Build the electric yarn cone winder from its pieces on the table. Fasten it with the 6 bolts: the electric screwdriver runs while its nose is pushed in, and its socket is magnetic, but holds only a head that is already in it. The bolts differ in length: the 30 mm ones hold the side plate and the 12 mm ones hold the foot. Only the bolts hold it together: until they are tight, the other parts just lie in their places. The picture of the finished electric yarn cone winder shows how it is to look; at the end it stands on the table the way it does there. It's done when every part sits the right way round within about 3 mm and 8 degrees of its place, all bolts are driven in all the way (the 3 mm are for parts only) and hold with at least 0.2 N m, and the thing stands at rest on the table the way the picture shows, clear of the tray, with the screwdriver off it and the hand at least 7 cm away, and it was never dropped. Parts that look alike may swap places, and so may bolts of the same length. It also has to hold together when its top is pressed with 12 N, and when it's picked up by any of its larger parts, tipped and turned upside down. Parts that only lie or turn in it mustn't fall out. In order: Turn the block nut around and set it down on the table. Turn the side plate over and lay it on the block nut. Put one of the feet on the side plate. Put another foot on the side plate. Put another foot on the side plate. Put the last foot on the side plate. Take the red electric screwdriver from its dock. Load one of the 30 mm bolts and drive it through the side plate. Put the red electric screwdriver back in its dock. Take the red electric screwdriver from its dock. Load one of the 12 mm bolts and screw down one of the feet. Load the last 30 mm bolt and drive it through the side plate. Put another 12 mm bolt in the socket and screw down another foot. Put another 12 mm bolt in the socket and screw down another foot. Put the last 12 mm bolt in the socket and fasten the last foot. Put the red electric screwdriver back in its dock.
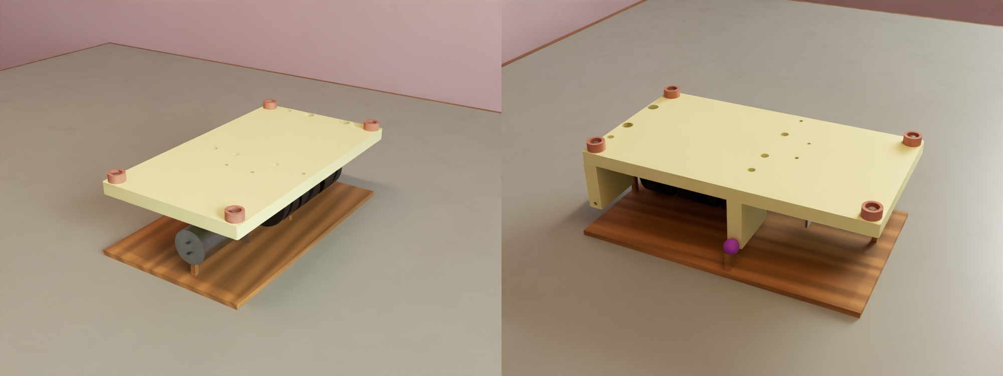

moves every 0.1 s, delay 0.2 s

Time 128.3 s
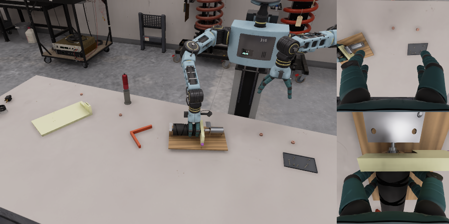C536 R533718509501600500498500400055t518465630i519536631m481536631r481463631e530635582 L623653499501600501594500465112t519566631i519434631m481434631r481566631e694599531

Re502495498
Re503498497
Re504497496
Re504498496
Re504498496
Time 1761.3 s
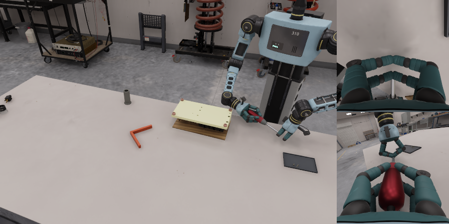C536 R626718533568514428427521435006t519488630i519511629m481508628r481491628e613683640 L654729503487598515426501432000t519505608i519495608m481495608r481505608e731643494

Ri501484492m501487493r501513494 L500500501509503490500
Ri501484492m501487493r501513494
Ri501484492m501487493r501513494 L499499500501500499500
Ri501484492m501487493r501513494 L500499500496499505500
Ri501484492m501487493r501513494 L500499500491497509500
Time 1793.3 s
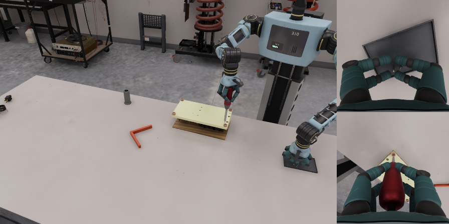C536 R572668508505600495409503458006t520489630i519511629m481506628r481492628e578633584 L654730462512598516580500440005t519510609i519490609m481489610r481511609e706644493

Ri500484492
R500499502
hold
hold
hold
hold
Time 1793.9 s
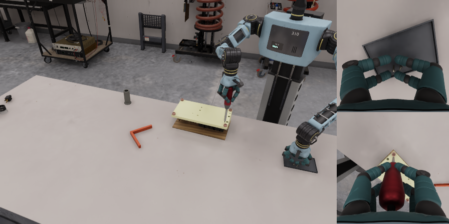C536 R572668508505600496409503458006t520489630i519511629m481506628r481492628e578633584 L654730462512598516580500440005t519510609i519490609m481489610r481511609e706644493

hold
hold
hold
hold
hold
Rr501513493
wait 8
Rm501490495
hold
hold
hold
Ri501484492m501490495r501513493
Ri501484492m501490495r501513493
Ri501484492m501490495r501513493
Ri501484492m501490495r501513493
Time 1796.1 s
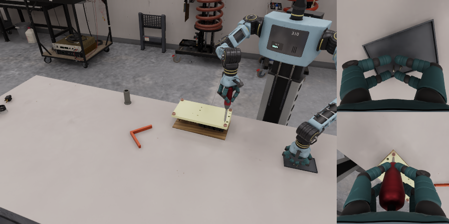C536 R572668508505600496409503458006t520489630i519511629m481506628r481492628e578633584 L654730462512598516580500440005t519510609i519490609m481489610r481511609e706644493

Ri501484492m501490495r501513493
Ri501484492m501490495r501513493
Ri501484492m501490495r501513493
Ri501484492m501490495r501513493
Ri501484492m501490495r501513493
Ri501484492m501490495r501513493
Ri501484492m501490495r501513493
Ri501484492m501490495r501513493
Ri501484492m501490495r501513493
Ri501484492m501490495r501513493
Ri501484492m501490495r501513493
Ri501484492m501490495r501513493
Ri501484492m501490495r501513493
Ri501484492m501490495r501513493
Ri501484492m501490495r501513493
Ri501484492m501490495r501513493
Ri501484492m501490495r501513493
Ri501484492m501490495r501513493
Ri501484492m501490495r501513493
Ri501484492m501490495r501513493
Ri501484492m501490495r501513493
Ri501484492m501490495r501513493
Ri501484492m501490495r501513493
Ri501484492m501490495r501513493
Ri501484492m501490495r501513493
Ri501484492m501490495r501513493
Ri501484492m501490495r501513493
Ri501484492m501490495r501513493
Ri501484492m501490495r501513493
Ri501484492m501490495r501513493
Ri501484492m501490495r501513493
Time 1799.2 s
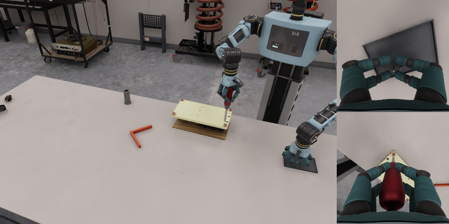C536 R572668508505600496409503458006t520489630i519511629m481506628r481492628e578633584 L654730462512598516580500440005t519510609i519490609m481489610r481511609e706644493

Ri501484492m501490495r501513493
Ri501484492m501490495r501513493
Ri501484492m501490495r501513493
Ri501484492m501490495r501513493
Ri501484492m501490495r501513493
Ri501484492m501490495r501513493
Ri501484492m501490495r501513493
Ri501484492m501490495r501513493
Ri501484492m501490495r501513493
Ri501484492m501490495r501513493
Ri501484492m501490495r501513493
Ri501484492m501490495r501513493
Ri501484492m501490495r501513493
Ri501484492m501490495r501513493
Ri501484492m501490495r501513493
Ri501484492m501490495r501513493
Ri501484492m501490495r501513493
Ri501484492m501490495r501513493
Ri501484492m501490495r501513493
Ri501484492m501490495r501513493
Ri501484492m501490495r501513493
Ri501484492m501490495r501513493
Ri501484492m501490495r501513493
Ri501484492m501490495r501513493
Ri501484492m501490495r501513493
Ri501484492m501490495r501513493
Ri501484492m501490495r501513493
Ri501484492m501490495r501513493
Ri501484492m501490495r501513493
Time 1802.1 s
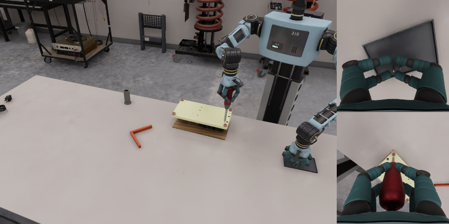C536 R572668508505600496409503458006t520489630i519511629m481506628r481492628e578633584 L654730462512598516580500440005t519510609i519490609m481489610r481511609e706644493

Ri501484492m501490495r501513493
Ri501484492m501490495r501513493
Ri501483492m501490495r501513493
Ri501483492m501490495r501513493
Ri501483492m501490495r501513493
Ri501484492m501490495r501513493
Ri501483492m501490495r501513493
Ri501483492m501490495r501513493
Rt498508496i501483492m501490495r501513493
Ri501483492m501490495r501513493
Ri501484492m501490495r501513493
Ri501484492m501490495r501513493
Ri501484492m501490495r501513493
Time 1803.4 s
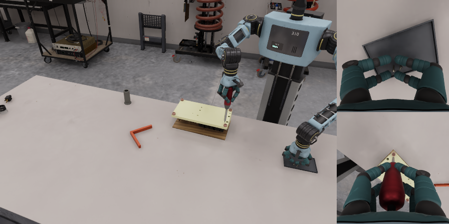C536 R572668508505600496409503458006t519489630i519511629m481507628r481492628e578633584 L654730462512598516580500440005t519510609i519490609m481489610r481511609e706644493

Ri501484492m501490495r501513493
Ri501484492m501490495r501513493
Ri501484492m501490495r501513493
Ri501484492m501490495r501513493
Ri501484492m501490495r501513493
Ri501484492m501490495r501513494
Ri501484492m501490495r501513494
Ri501484492m501490495r501513494
Ri501484492m501490495r501513493
Ri501484492m501490495r501513493
Ri501484492m501490495r501513493
Ri501484492m501490495r501513493
Ri501484492m501490495r501513493
Ri501484492m501490495r501513493
Ri501484492m501490495r501513494
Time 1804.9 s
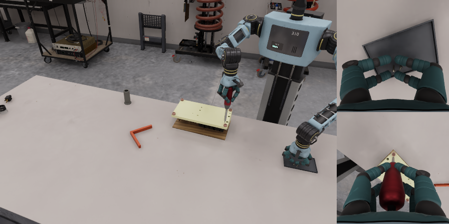C536 R572668508505600496409503458006t519489630i519511629m481507628r481492628e578633584 L654730462512598516580500440005t519510609i519490609m481489610r481511609e706644493

Ri501484492m501490495r501513494
Ri501484492m501490495r501513494
Ri501484492m501490495r501513493
Ri501484492m501490495r501513493
Ri501484492m501490495r501513493
Ri501484492m501490495r501513493
Ri501484492m501490495
Ri501484492m501490495
Ri501484492m501490495
Ri501484492m501490495
Ri501484492m501490495
Ri501484492m501490495
Ri501484492m501490495r501513493
Ri501484492m501490495r501513493
Ri501484492m501490495r501513493
Ri501484492m501490495r501513493
Ri501484492m501490495r501513493
Ri501484492m501490495r501513493
Ri501484492m501490495r501513493
Ri501484492m501490495r501513493
Ri501484492m501490495r501513493
Ri501484492m501490495r501513493
Ri501484492m501490495r501513493
Ri501484492m501490495r501513493
Ri501484492m501490495r501513493
Ri501484492m501490495r501513493
Ri501484492m501490495r501513493
Rm501490495r501513493
Rm501490495r501513493
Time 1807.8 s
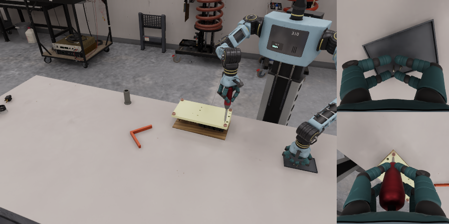C536 R572668508505600496409503458006t519489629i519511629m481507628r481492628e578633584 L654730462512598516580500440005t519510609i519490609m481489610r481511609e706644493

Rr501513493
hold
hold
hold
Rt499508497
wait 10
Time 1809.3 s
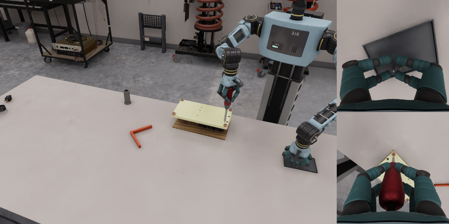C536 R572668508505600496409503458006t519489630i519511629m481507628r481492628e578633584 L654730462512598516580500440005t519510609i519490609m481489610r481511609e706644493

hold
hold
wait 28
R501499499
R503501496
R504503494
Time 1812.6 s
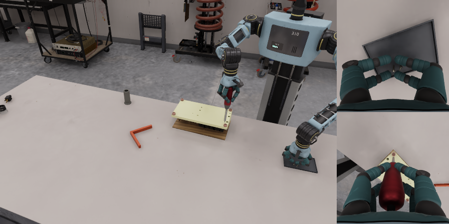C536 R572668508505600496409503458006t519489630i519511629m481507628r481492628e579633584 L654730462512598516580500440005t519510609i519490609m481489610r481511609e706644493

R504504494
R502503496
hold
hold
hold
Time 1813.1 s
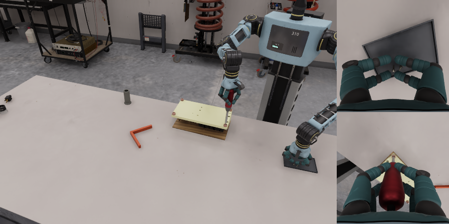C536 R573670505506600496409503459006t519489630i519511629m481507628r481492628e581632581 L654730462512598516580500440005t519510609i519490609m481489610r481511609e706644493

hold
hold
hold
hold
hold
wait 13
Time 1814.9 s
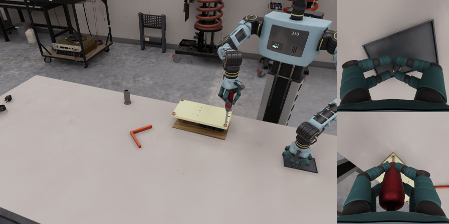C536 R573670505505600496409503458006t519489630i519511629m481507628r481492628e581632581 L654730462512598516580500440005t519510609i519490609m481489610r481511609e706644493

hold
hold
hold
hold
hold
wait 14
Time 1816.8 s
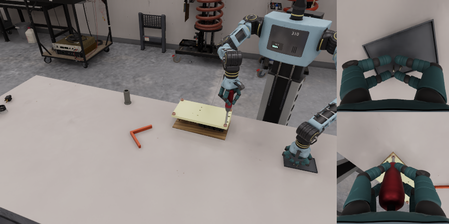C536 R573670505505600496409503458006t519489630i519511629m481507628r481492628e581632581 L654730462512598516580500440005t519510609i519490609m481489610r481511609e706644493

hold
hold
hold
hold
hold
hold
Ri500483491
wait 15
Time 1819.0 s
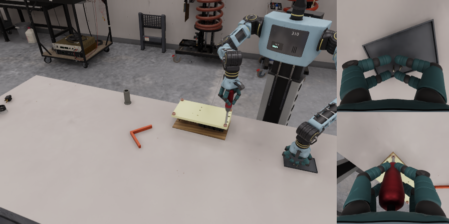C536 R573670505505600496409503458006t519489630i519511629m481507628r481492628e581632581 L654730462512598516580500440005t519510609i519490609m481489610r481511609e706644493

R501499502
hold
R501500502
R500500503
R500501503
R500501503
R501501502
R501501502
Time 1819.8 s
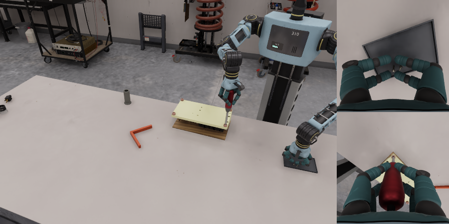C536 R573671505505600496409503458006t519489630i519511629m481507628r481492628e581633582 L654730462512598516580500440005t519510609i519490609m481489610r481511609e706644493

hold
hold
hold
hold
hold
hold
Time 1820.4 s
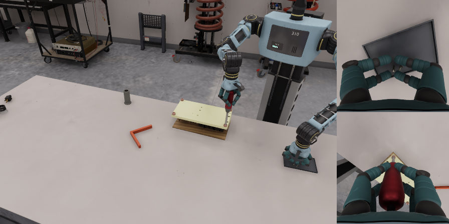C536 R574671505505600496409503458006t519489630i519511629m481507628r481492628e581633582 L654730462512598516580500440005t519510609i519490609m481489610r481511609e706644493

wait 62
R501499503
hold
R501500503
R500501503
R500502503
hold
R501500502
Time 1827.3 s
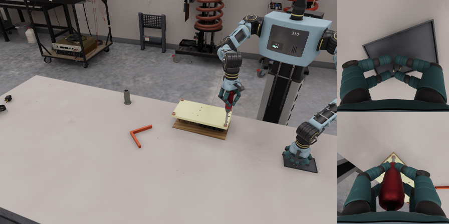C536 R574672505505600496409503458006t519489630i519511629m481507628r481492628e581634582 L654730462512598516580500440005t519510609i519490609m481489610r481511609e706644493

hold
hold
Rt499510496i500485493m500489495r500512494
hold
R500500502
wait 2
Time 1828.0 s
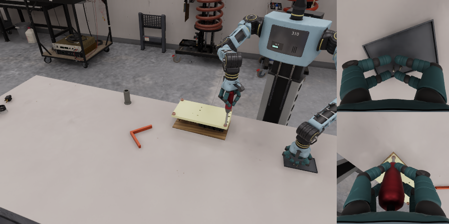C536 R574672505505600496409503458006t520489630i519511629m481506628r481492628e581634582 L654730462512598516580500440005t519510609i519490609m481489610r481511609e706644493

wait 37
R500498501
R500497501
hold
R500496502i501484492
R500497502
hold
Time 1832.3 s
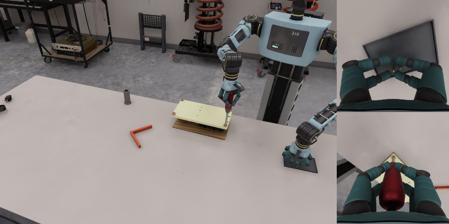C536 R574672505505600496409503459006t520489630i519511629m481506628r481492628e581634582 L654730462512598516580500440005t519510609i519490609m481489610r481511609e706644493

R500499502m501489494
R501500502
hold
R501500502
Ri501484492r501512494
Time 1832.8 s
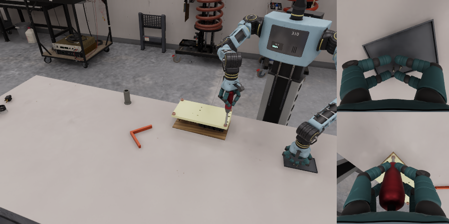C536 R574672505505600496409503458006t520489630i519511629m481506628r481492628e581634582 L654730462512598516580500440005t519510609i519490609m481489610r481511609e706644493

Ri501484492m501489494r501512494
Ri501484492m501489494r501512494
Ri501484492m501489494r501512494
Ri501484492m501489494r501512494
Rt498509496i501484492m501489494r501512494
Ri501484492m501489494r501512494
Ri501484492m501489494r501512494
Ri501484492m501489494r501512494
Ri501484492m501489494r501512494
Ri501484492m501489494r501512494
Ri501484492m501489494r501512494
Ri501484492m501489494r501512494
Ri501484492m501489494r501512494
Ri501484492m501489494r501512494
Ri501484492m501489494r501512494
Ri501484492m501489494r501512494
Ri501484492m501489494r501512494
Ri501484492m501489494r501512494
Ri501484492m501489494r501512494
Ri501484492m501489494r501512494
Ri501484492m501489494r501512494
Ri501484492m501489494r501512494
Ri501484492m501489494r501512494
Ri501484492m501489494r501512494
Ri501484492m501489494r501512494
Ri501484492m501489494r501512494
Ri501484492m501489494r501512494
Ri501484492m501489494r501512494
Ri501484492m501489494r501512494
Ri501484492m501489494r501512494
Ri501484492m501489494r501512494
Rm501489494r501512494
Rm501489494r501512494
Rm501489494r501512494
Ri501483491m501489494r501512494
Ri501483491m501489494r501512494
Ri501483491m501489494r501512494
Ri501484492r501512494
Ri501484492r501512494
Ri501484492r501512494
Rm501489494r501512494
Ri501483491m501489494r501512494
Ri501483491m501489494r501512494
Ri501483491m501489494r501512494
R500497502i501483491m501489494r501512494
Ri501483491m501489494r501512494
R500496501i501483491m501489494r501512494
R500497501i501483491m501489494r501512494
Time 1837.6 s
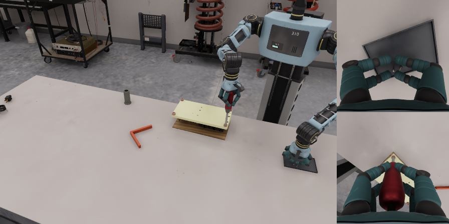C536 R574672505505600496409503458006t520489630i519511629m481506628r481492628e581634582 L654730462512598516580500440005t519510609i519490609m481489610r481511609e706644493

R501499502i501483491m501489494r501512494
Ri501483491m501489494r501512494
R500501502i501483491m501489494r501512494
Ri501483491m501489494r501512494
R500500502i501483491m501489494r501512494
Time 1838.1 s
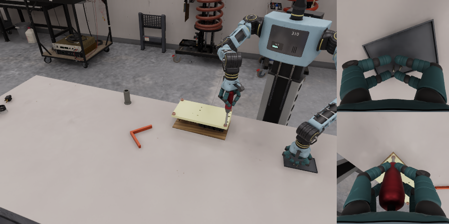C536 R574672505505600496409503458006t520489630i519511629m481506628r481492628e581634582 L654730462512598516580500440005t519510609i519490609m481489610r481511609e706644493

Ri501483491m501489494r501512494
Ri501483491m501489494r501512494
Ri501483491m501489494r501512494
Ri501483491m501489494r501512494
Ri501483491m501489494r501512494
Ri501483491m501489494r501512494
Ri501483491m501489494r501512494
Ri501483491m501489494r501512494
Ri501483491m501489494r501512494
Ri501483491m501489494r501512494
Ri501483491m501489494r501512494
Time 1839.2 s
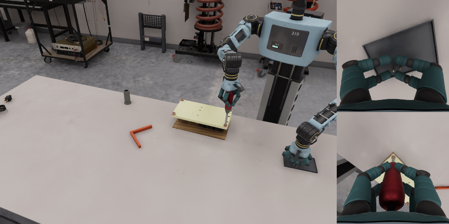C536 R573672505505600496409503458006t520489630i519511629m481506628r481492628e581634582 L654730462512598516580500440005t519510609i519490609m481489610r481511609e706644493

Ri501483491m501489494r501512494
Ri501483491m501489494r501512494
Ri501483491m501489494r501512494
Ri501483492m501489495r501512494
Ri501483492m501489495r501512494
Ri501483491m501489494r501512494
Ri501483491m501489494r501512494
Ri501483491m501489494r501512494
Ri501483491m501489494r501512494
Ri501483491m501489494r501512494
Ri501483491m501489494r501512494
Ri501483492m501489495r501512494
Ri501483492m501489495r501512494
Ri501483491m501489494
Rt499508496i501483491m501489494r501512494
Ri501483491m501489494r501512494
Ri501483491m501489494
Ri501483492m501490495r501512494
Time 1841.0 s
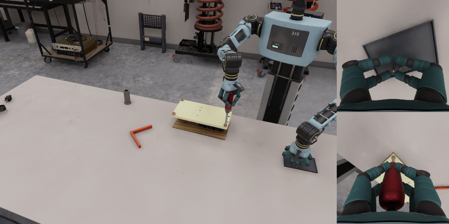C536 R573672505505600496409503458006t520489629i519511629m481506628r481492628e581634582 L654730462512598516580500440005t519510609i519490609m481489610r481511609e706644493

Ri501483492m501490495r501512494
Ri501483492m501490495r501512494
Ri501483492m501490495r501512494
Ri501483492m501490495r501512494
Ri501483492m501490495r501513494
Ri501483492m501490495r501513494
Ri501483492m501490495r501513494
Ri501483492m501490495r501513494
Ri501483492m501490495r501513494
Ri501483491m501490495r501513494
Ri501483491m501490495r501513494
Ri501483491m501490495r501513494
Ri501483492m501490495r501513494
R501502502i501483492m501490495r501513494
R501503502i501483492m501490495r501513494
R500505502i501483491m501490495r501513494
Ri501483492m501490495r501513494
R500505501i501483492m501490495r501513494
Ri501483492m501490495r501513494
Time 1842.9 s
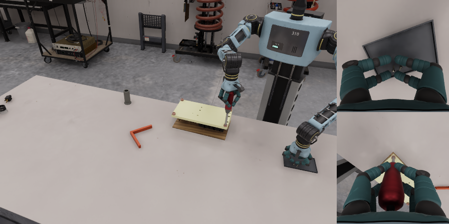C536 R574673505505600496409503458006t520489629i519510629m481506628r481492628e581634582 L655730462512598516580500440005t519510609i519490609m481489610r481511609e706644493

Ri501483492m501490495r501513494
R500504502i501483491m501490495r501513493
Ri501483491m501490495r501513493
R500505502i501483491m501490495r501513493
Ri501484492m501490495r501513494
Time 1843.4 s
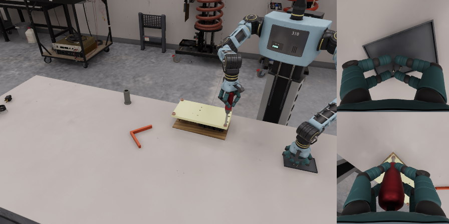C536 R574673505505600496409503458006t520489629i519510629m481506628r481492628e581634582 L655730462512598516580500440005t519510609i519490609m481489610r481511609e706644493

Ri501484492m501491496r501513494
Ri501484492m501491496r501513494
R500505502i501484492m501491496r501513494
Ri501484492m501490495r501513494
Ri501484492m501491495r501513494
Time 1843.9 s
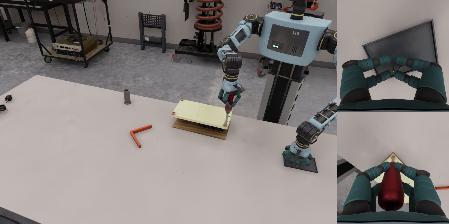C536 R574674505505600495409503458006t520488629i519510629m481506628r481492628e581634582 L655730462512598516580500440005t519510609i519490609m481489610r481511609e706644493

R500505501i501484492m501491496r501513494
Ri501484492m501491496r501513494
R500505501500500500500i501484492m501491496r501513494
Ri501484492m501491496r501513494
R500505502i501484492m501491496r501513494
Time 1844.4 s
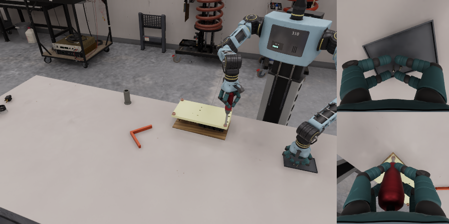C536 R574674505505600495409503458006t520488629i519510629m481506627r481492628e581634582 L655730462512598516580500440005t519510609i519490609m481489610r481511609e705644493

Ri501484492m501491496r501513494
Ri501484492m501491496r501513494
R500505502i501484492m501491496r501513494
Rt498508497i501484492m501491496r501513494
R500506502i501484492m501491496r501513494
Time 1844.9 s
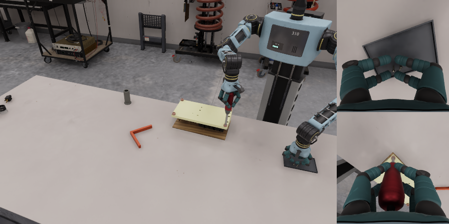C536 R574674505505600495409502458006t520489629i519510629m481506627r481492628e581635582 L655730462512598516580500440005t519510609i519490609m481489610r481511609e705644493

Ri501484492m501491496r501513494
Ri501484492m501491496r501513494
Ri501484492m501491496r501513494
Ri501484492m501491496r501513494
Ri501484492m501491496r501513494
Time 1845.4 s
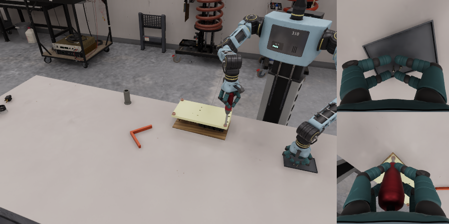C536 R574674505505600495409502458006t519488629i519510629m481506627r481492628e581635582 L655730462512598516580500440005t519510609i519490609m481489610r481511609e705644493

Ri501484492m501491496r501513494
Ri501484492m501491496r501513494
Ri501484492m501491496r501513494
Ri501484492m501491496r501513494
R500506501i501484492m501491496r501513494
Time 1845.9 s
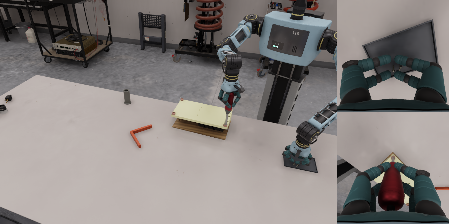C536 R574674505505600495409502458006t519488629i519510629m481506627r481492628e581635582 L655730462512598516580500440005t519510609i519490609m481489610r481511609e705644493

Ri501484492m501491496r501513494
Ri501484492m501491496r501513494
Ri501484492m501491496r501513494
R499505502i501484492m501491496r501513494
Ri501484492m501491496r501513494
